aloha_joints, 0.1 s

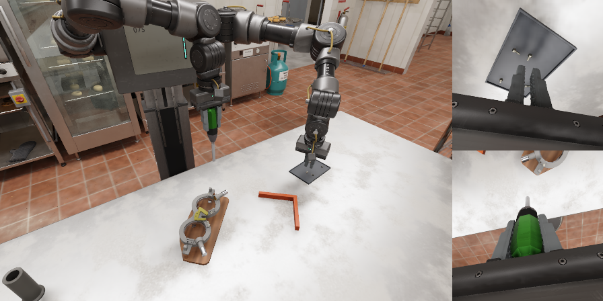R joints 111 -12 -102 101 -70 17 14, 392 79 263, 1 0 -100, 18 -98 0, 33. L joints 86 46 -121 89 -67 -5 -101, 468 446 42, -12 17 -98, -82 -57 0, 10. Torso joints 764. Base. Camera 1018 -119 642, -75 29 -59, 38 93 -2
[1.501, 0.809, -2.118, 1.560, -1.175, -0.083, -1.770, 0.09, 1.941, -0.216, -1.780, 1.766, -1.222, 0.292, 0.245, 0.30, 0.764, 0.000, 0.000, 0.000]

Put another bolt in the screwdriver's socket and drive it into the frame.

[1.478, 0.797, -2.119, 1.536, -1.156, -0.088, -1.779, 0.09, 1.942, -0.215, -1.778, 1.767, -1.223, 0.294, 0.246, 0.01, 0.764, 0.000, 0.000, 0.000]
